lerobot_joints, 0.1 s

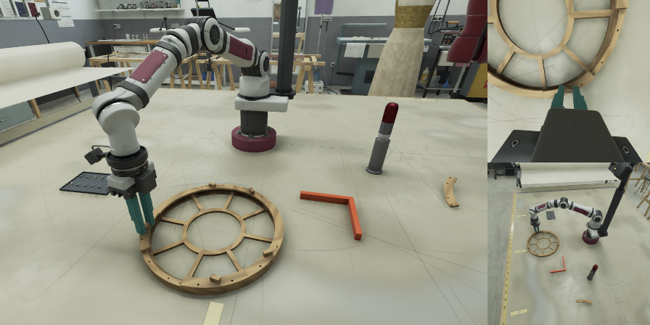R joints 16 65 53 -20 72 -114, 525 -151 39, 0 0 -100, 98 -22 1, 17. Camera 882 136 418, -85 -17 -49, -19 98 -1
{"j1.pos": 16.0, "j2.pos": 65.2, "j3.pos": 53.1, "j4.pos": -20.2, "j5.pos": 72.5, "j6.pos": -113.6, "grip.pos": 21}

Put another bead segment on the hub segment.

{"j1.pos": 16.0, "j2.pos": 65.3, "j3.pos": 53.5, "j4.pos": -19.9, "j5.pos": 71.8, "j6.pos": -113.3, "grip.pos": 0}
